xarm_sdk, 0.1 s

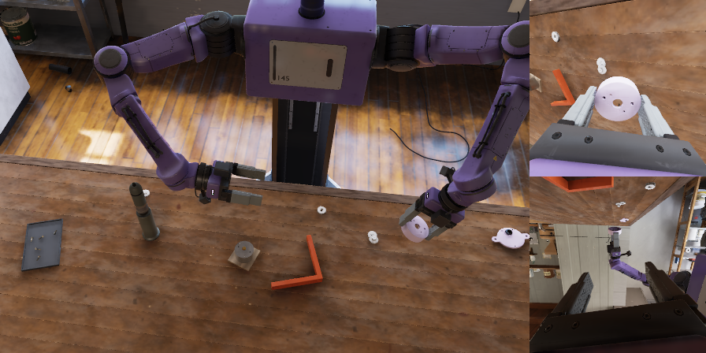R 449 -85 953, -1 99 -14, -98 -4 -21, 86. L 462 319 871, 3 -39 -92, 19 91 -38, 68. Base. Camera 1173 28 1923, -61 -8 -79, -13 99 0
right.set_servo_cartesian([449.3, -84.9, 953.2, -123.4, 75.2, -31.9])
right.set_gripper_position(778)
left.set_servo_cartesian([461.9, 318.7, 870.7, -157.9, 5.6, 170.5])
left.set_gripper_position(612)
base.move(0.0, 0.0, 0.0)

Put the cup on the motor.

right.set_servo_cartesian([449.1, -60.2, 926.7, -92.3, 75.1, -2.3])
left.set_servo_cartesian([459.1, 252.9, 883.8, -144.0, 11.8, 165.9])
left.set_gripper_position(559)
